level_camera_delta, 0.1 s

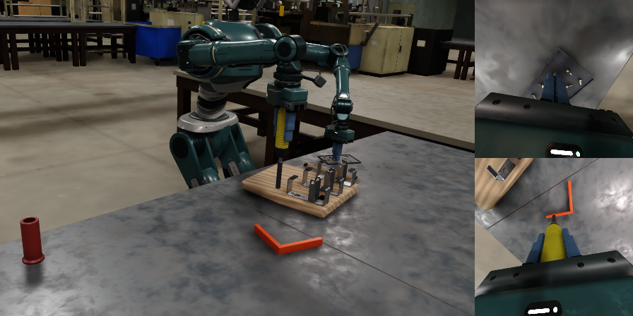R 131 308 1088, 0 100 -1, 47 -1 -88, 33. L 427 572 1723, 0 100 -1, -65 0 76, 3. Base. Camera 1353, 2 33 94, 100 -5 0

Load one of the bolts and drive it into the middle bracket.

R520496533500502500467 L499481487490496504497 B500500500
